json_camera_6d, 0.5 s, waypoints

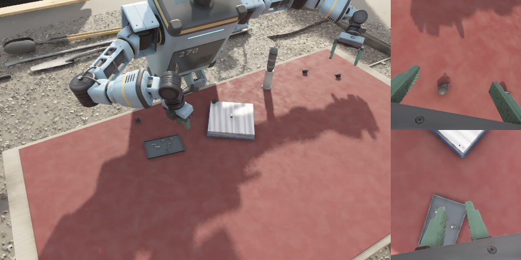R -46 -24 1155, 17 56 81, 75 46 -48, 30. L 734 -350 1526, -30 95 9, -94 -31 15, 110. Base. Camera 909, 1 -72 -70
{"right": {"position": [-0.046, -0.024, 1.155], "rotation": [0.639, -0.687, 0.345, 0.750, 0.458, -0.478], "gripper": 0.030}, "left": {"position": [0.734, -0.350, 1.526], "rotation": [-0.172, 0.036, -0.984, -0.938, -0.312, 0.152], "gripper": 0.110}, "base": [0.000, 0.000, 0.000]}

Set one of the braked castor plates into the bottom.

{"right": {"position": [-0.046, -0.024, 1.155], "rotation": [0.639, -0.688, 0.345, 0.750, 0.458, -0.477], "gripper": 0.030}, "left": {"position": [0.744, -0.343, 1.547], "rotation": [-0.265, 0.035, -0.964, -0.922, -0.300, 0.243], "gripper": 0.110}, "base": [0.000, 0.000, 0.000]}
